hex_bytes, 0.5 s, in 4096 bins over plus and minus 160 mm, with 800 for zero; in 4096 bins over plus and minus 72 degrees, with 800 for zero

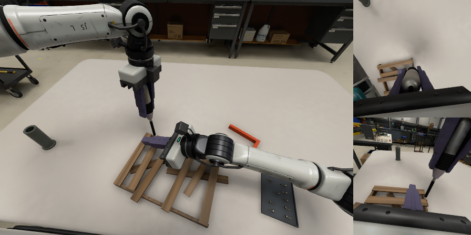R -105 427 273, -80 46 38, 43 0 90, 0. L -101 343 345, -6 100 -6, 43 8 90, 36. Base. Head 6 48. Camera 508, 0 74 67, 100 0 0

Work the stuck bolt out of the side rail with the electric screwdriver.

800800800800800800FFF8027F67B4800800800FFF800800800800800
